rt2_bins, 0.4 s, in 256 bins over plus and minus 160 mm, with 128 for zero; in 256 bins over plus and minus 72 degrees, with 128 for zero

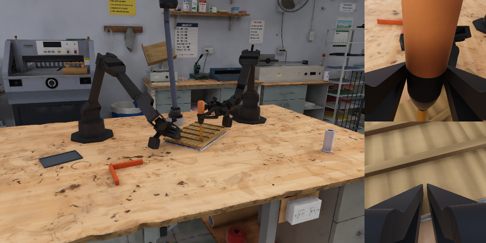R 321 -91 796, -32 67 -67, 90 43 0, 4. L 363 2 905, 6 -94 -33, -100 -6 0, 30. Camera 1417 -471 1230, -90 33 -29, 34 94 1

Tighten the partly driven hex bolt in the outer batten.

0 128 128 128 128 128 128 241 128 128 128 128 128 128 179
